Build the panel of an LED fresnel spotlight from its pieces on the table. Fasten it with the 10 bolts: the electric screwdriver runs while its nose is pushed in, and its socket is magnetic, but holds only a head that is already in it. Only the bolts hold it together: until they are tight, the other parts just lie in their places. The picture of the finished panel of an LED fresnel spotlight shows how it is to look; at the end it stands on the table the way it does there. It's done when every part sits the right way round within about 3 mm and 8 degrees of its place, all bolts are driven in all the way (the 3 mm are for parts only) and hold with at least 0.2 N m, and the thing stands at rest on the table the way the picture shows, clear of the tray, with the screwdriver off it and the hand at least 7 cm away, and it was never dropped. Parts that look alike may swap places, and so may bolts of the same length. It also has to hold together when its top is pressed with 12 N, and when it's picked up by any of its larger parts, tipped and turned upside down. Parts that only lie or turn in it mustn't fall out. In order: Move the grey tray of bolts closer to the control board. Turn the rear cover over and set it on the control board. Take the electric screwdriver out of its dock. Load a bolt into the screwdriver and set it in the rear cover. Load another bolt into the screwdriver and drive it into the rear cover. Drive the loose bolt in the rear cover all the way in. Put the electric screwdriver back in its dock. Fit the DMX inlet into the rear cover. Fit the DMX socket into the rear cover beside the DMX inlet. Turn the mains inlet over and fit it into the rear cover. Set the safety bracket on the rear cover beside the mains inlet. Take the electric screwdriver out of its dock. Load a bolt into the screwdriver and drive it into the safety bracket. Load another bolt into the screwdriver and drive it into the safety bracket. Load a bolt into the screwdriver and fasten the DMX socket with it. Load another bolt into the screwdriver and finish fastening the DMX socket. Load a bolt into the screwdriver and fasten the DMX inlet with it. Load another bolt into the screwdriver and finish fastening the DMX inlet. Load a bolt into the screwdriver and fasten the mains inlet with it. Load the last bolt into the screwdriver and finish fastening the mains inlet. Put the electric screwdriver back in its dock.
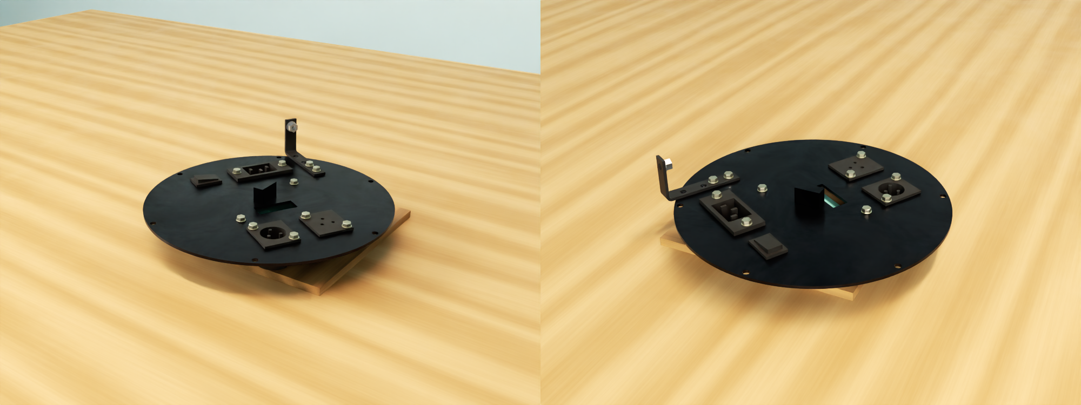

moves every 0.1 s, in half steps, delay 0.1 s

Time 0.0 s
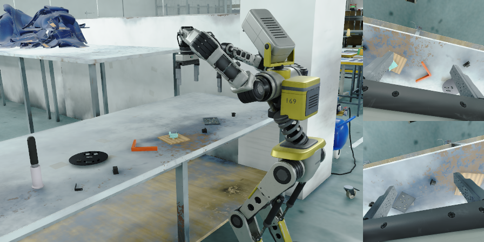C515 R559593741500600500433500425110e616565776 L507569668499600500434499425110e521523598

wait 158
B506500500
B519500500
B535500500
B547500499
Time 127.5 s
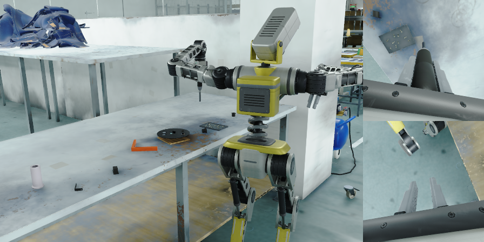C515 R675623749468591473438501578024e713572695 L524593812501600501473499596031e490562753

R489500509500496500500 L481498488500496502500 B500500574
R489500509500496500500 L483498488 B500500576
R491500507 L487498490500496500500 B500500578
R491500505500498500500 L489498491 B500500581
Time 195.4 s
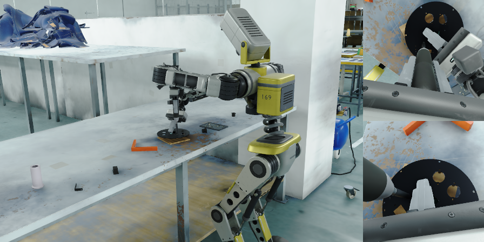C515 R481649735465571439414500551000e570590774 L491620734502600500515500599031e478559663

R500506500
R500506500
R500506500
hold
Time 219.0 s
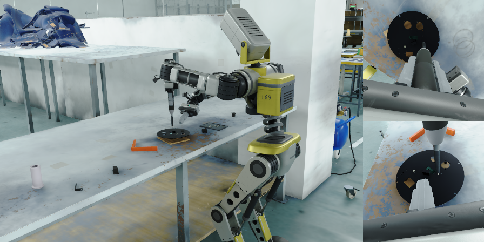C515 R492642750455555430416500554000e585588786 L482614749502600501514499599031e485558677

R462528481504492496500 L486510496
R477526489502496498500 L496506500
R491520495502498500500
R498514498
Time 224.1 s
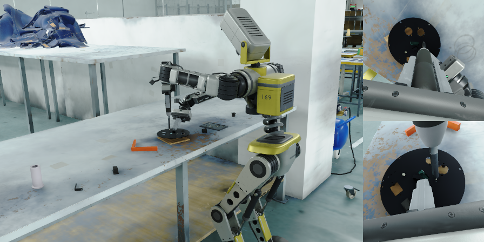C515 R486648747459557429414500550000e577592779 L480616749502600501514499599031e485559677

hold
hold
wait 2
L500500500
L500504500
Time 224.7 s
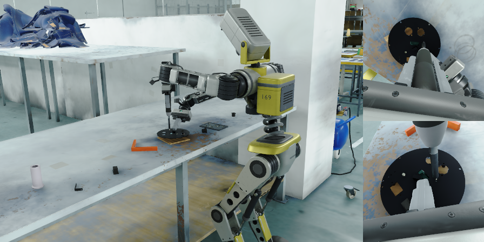C515 R486648747459557429414500550000e577592779 L480616749502600501514499599031e485560677

L500508498
L502508500
L500504500
L498502502
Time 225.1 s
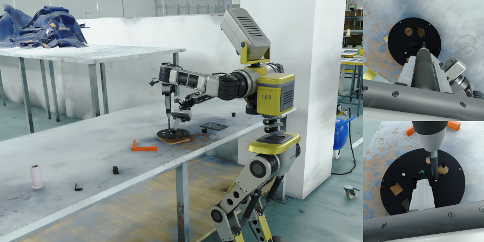C515 R486648747459557429414500550000e577592779 L481618749502600500514499599031e484560676

hold
hold
L500498498
hold
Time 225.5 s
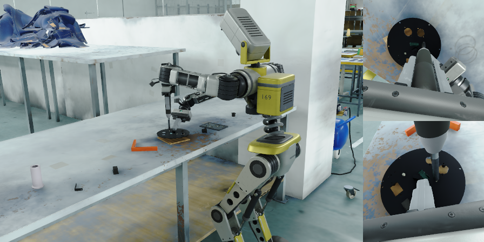C515 R486648747459557429414500550000e577592779 L480618749502600500514499599031e484561677

L502498498
hold
L504498500
hold
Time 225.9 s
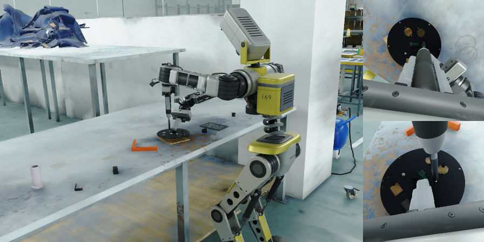C515 R486648747459557429414500550000e577592779 L481618749502600501514499599031e484561676

L502498502
L500498502
hold
hold
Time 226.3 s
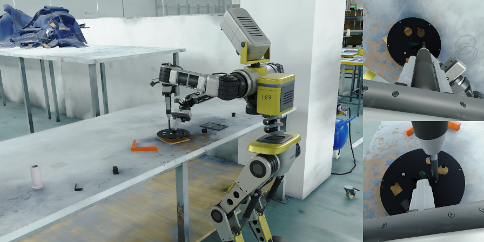C515 R486648747459557429414500550000e577592779 L481618749502600500514499599031e485561677

L498500498
hold
hold
hold
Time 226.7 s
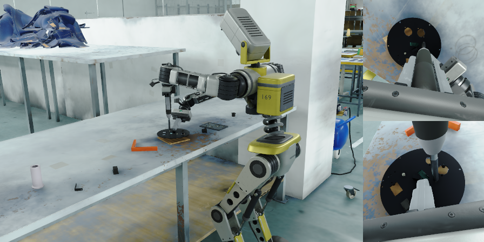C515 R486648747459557429414500550000e577592779 L481619749502600501514499599031e484561676

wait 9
L500500500
hold
L500500500
L500502500
L500504500
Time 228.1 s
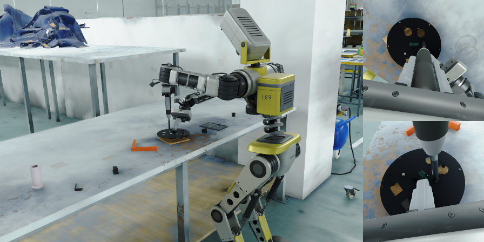C515 R486648747459557429414500550000e577592779 L480619749502600501514499599031e484561677

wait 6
L500500500
L502502500
hold
hold
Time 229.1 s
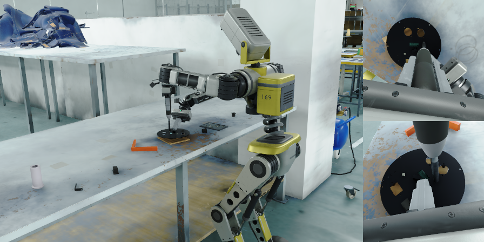C515 R486648747459557429414500550000e577592779 L481620749502600501514499599031e484561677

hold
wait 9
L498500500
hold
L498500498
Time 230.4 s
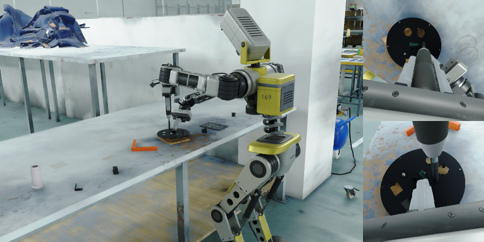C515 R486648747459557429414500550000e577592779 L481620749502600501514499599031e484561677

L500500498
L502500498
L504500500
L502500502
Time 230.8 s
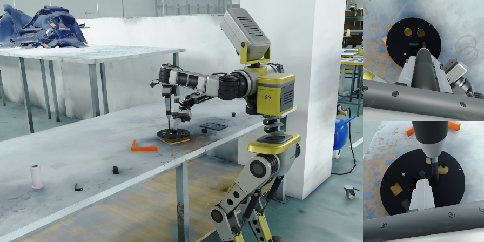C515 R486648747459557429414500550000e577592779 L481620749502600501514499599031e484561676

L500500504
L496500500
hold
L500500498
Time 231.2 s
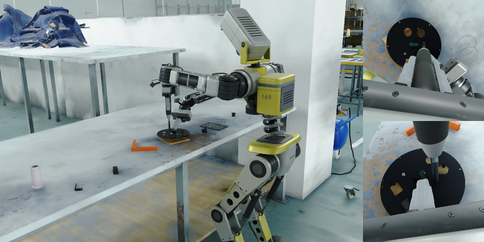C515 R486648747459557429414500550000e577592779 L480620749502600501514499599031e484561677

L502500498
L502500502
hold
L500502502
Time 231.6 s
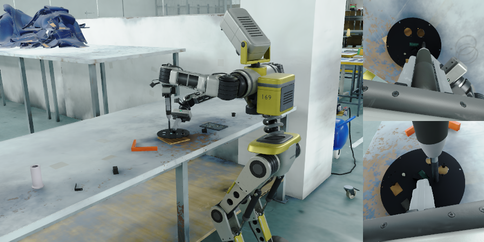C515 R486648747459557429414500550000e577592779 L481620749502600500514499599031e484561677

L500504500
L498508498
L498510498
hold
L500506500
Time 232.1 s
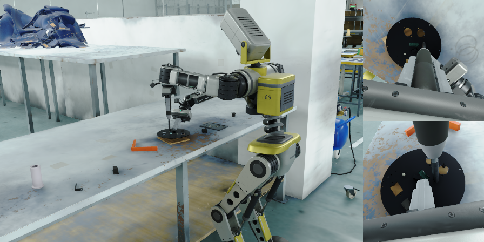C515 R487648747459557429414500550000e577592779 L481620749502600501514499599031e484562677

hold
hold
hold
hold
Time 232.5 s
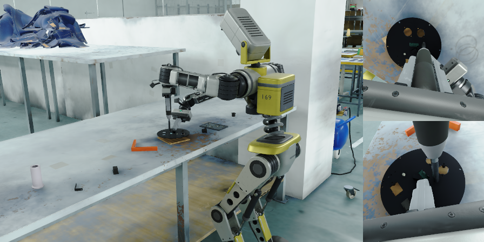C515 R487648747459557429414500550000e577592779 L481620749502600501514499599031e484562677

hold
hold
L500500500
L500498500
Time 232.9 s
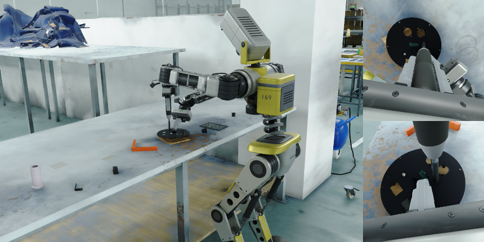C515 R487648747459557429414500550000e577592779 L481620749502600501514499599031e484561677

hold
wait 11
R500502500 L500502500
R500506500 L500504500
R500508500 L500506500
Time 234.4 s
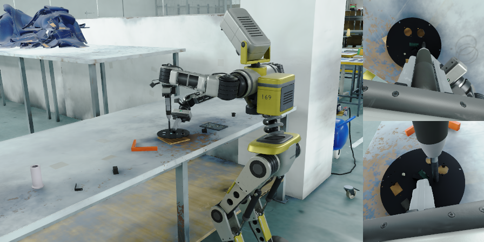C515 R487649747459557429414500550000e577592779 L481620749502600501514499599031e484561677

R500510500 L500510500
R500508500 L500510500
R500506502
L500508500
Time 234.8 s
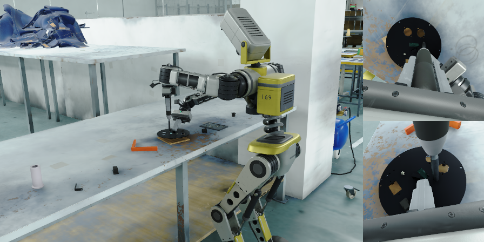C515 R487650747459557429414500550000e576593779 L481620749502600501514499599031e484562677

R500506500500500498500
L498510500
hold
hold
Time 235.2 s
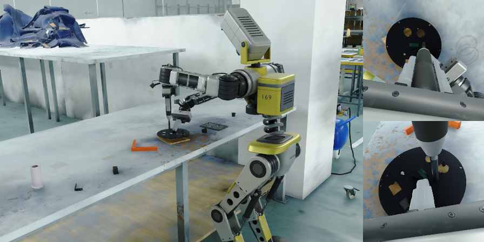C515 R486650747459557429414500550000e576593778 L481621749502600501514499599031e484562677

hold
hold
L500510500
R502504502
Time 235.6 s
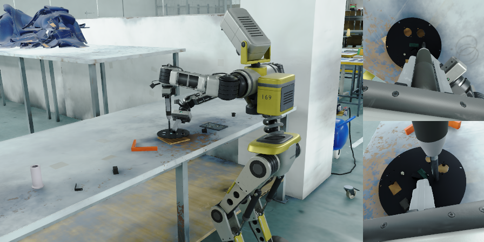C515 R486650747459557429414500550000e576593778 L481621749502600501514499599031e484562677

hold
hold
hold
L500510500
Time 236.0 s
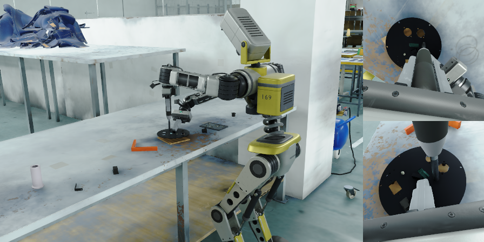C515 R487650747459557429414500550000e576593778 L481621749502600501514499599031e484562677

hold
L498510500
hold
hold
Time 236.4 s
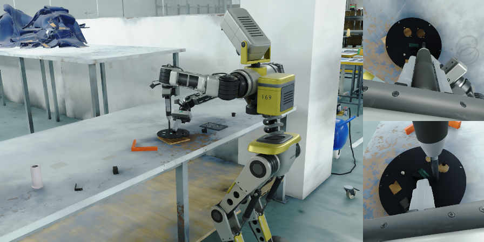C515 R487650747459557429414500550000e576593778 L481621749502600501514499599031e484562677

L500510500
hold
hold
hold
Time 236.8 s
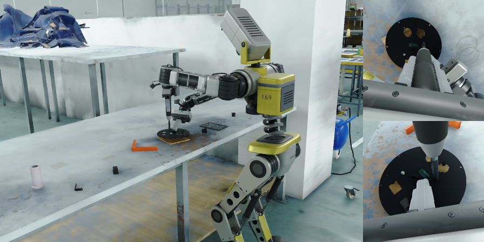C515 R487650747459557429414500550000e576593778 L481621749502600501514499599031e484562677

L500510502
hold
hold
L500510500
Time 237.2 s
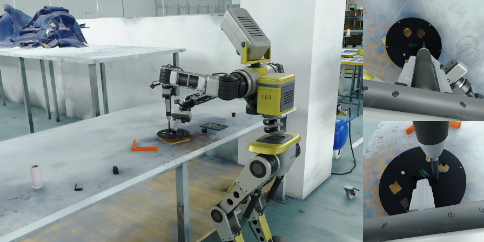C515 R487650747459557429414500550000e576593778 L481622749502600500514499599031e485562677

hold
hold
hold
hold
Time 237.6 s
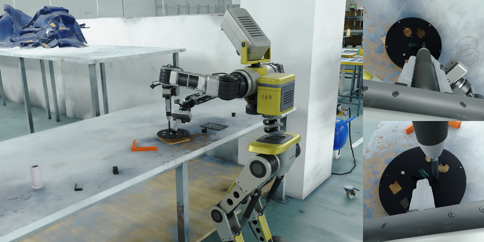C515 R487650747459557429414500550000e576593779 L481622749502600501513499599031e484562677

hold
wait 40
L498506500
L498502500
L500496500
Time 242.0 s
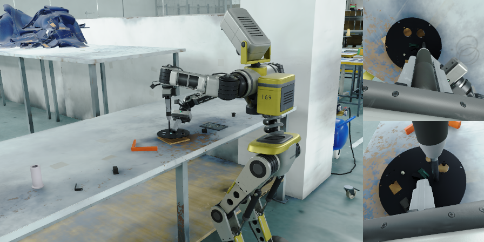C515 R487650747459557429414500550000e576593778 L481622749502600501514499599031e484562677

L500490500
L500486500
L500478500
R502506500 L500474502
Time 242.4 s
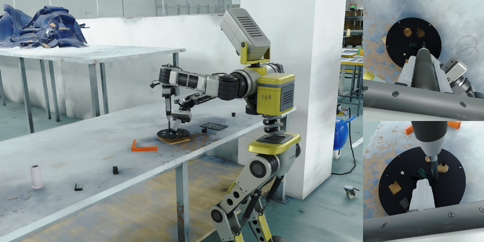C515 R486650748459557429414500550000e576593779 L481620749502600501514499599031e484561677

L500484502
L500488498
L503482494
L512474485
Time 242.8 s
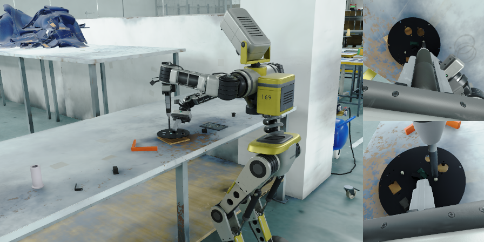C515 R486650748459557429414500550000e576593778 L481616749502600501514499599031e484559676

L521466472e489470471
L531470457
L539486446
L536508448
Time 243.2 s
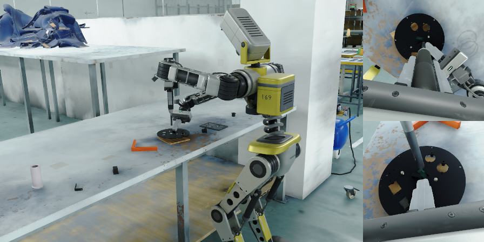C515 R486650748459557429414500550000e576593779 L486610741501600501514499599031e481554667

L529524459
L517528474
L508522487
L502512496
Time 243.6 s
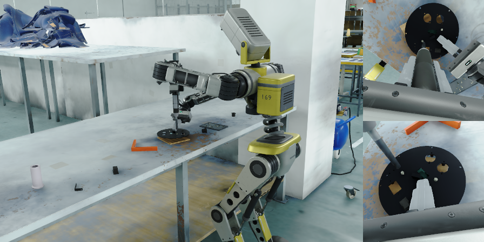C515 R486650748459557429414500550000e576593779 L491614734502600501514499599031e479555662

hold
hold
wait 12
L500502500
L498504500
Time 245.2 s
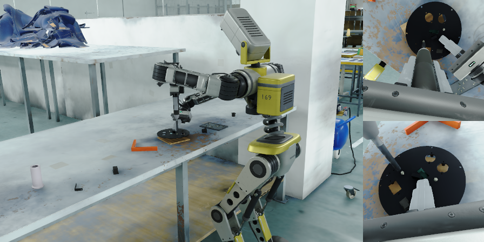C515 R486650748459557429414500550000e576593779 L492616733502600501514499599031e478556662

L498508500
L496512500
L498512500
L498510500
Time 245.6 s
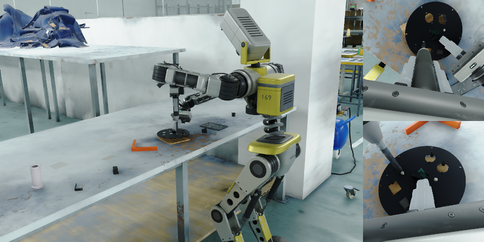C515 R486650748459557429414500550000e576593779 L491618733502600501514499599031e478557662

L500508500
L500506500
L500508500
L500512500
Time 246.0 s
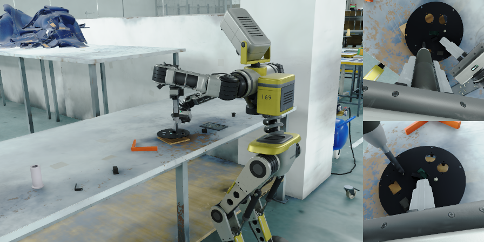C515 R487650748459557429414500550000e576593779 L491619733502600501514499599031e478558662

L500512500
L500512500
L500512500
L498510500
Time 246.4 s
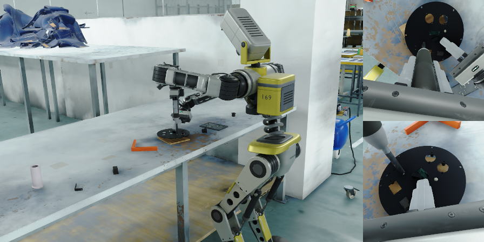C515 R487650748459557429414500550000e576593778 L491620733502600501514499599031e478558662

hold
L500508500
hold
L500510500
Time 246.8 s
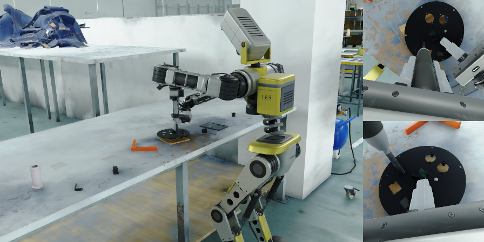C515 R487650747459557429414500550000e576593778 L491621733502600501514499599031e478558662

hold
hold
hold
hold
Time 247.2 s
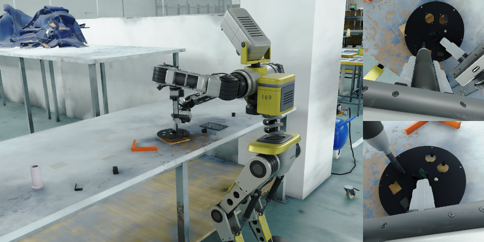C515 R487650747459557429414500550000e576593778 L491621733502600501514499599031e478558662

hold
hold
hold
L500510500
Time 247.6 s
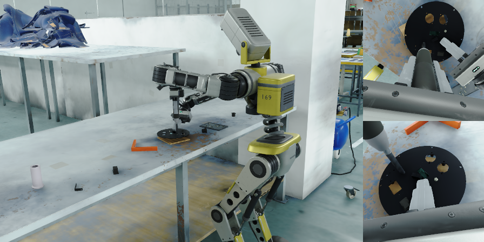C515 R487650747459557429414500550000e576593778 L491621733502600501514499599031e478558662

hold
hold
L500510500
hold
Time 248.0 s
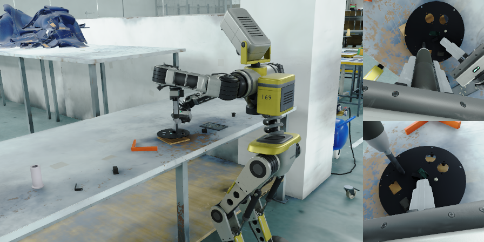C515 R487650747459557429414500550000e576593778 L491621733502600501514499599031e478559662

hold
hold
hold
hold
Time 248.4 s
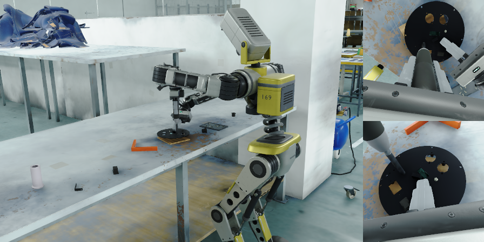C515 R487650747459557429414500550000e576593778 L491621733502600501514499599031e478559662

L500510500
hold
L500510500
hold
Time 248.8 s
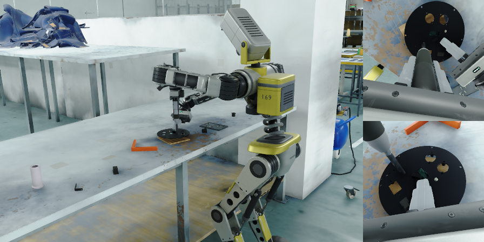C515 R487650747459557429414500550000e576593778 L491621733502600501514499599031e478559662

hold
hold
hold
hold
